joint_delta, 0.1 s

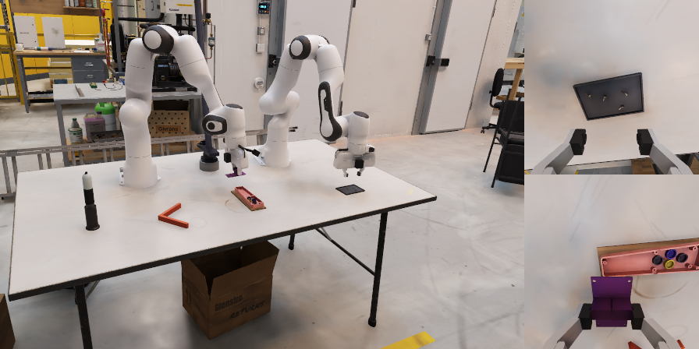R joints 68 9 -13 150 2 17 -33, 329 2 110, 6 5 -100, 99 -8 6, 40. L joints -18 15 -1 144 1 21 -30, 500 513 84, 0 0 -100, 17 98 0, 56. Camera 1811 -701 746, -81 45 -37, 47 88 5

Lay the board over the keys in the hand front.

R532521453468543519593461
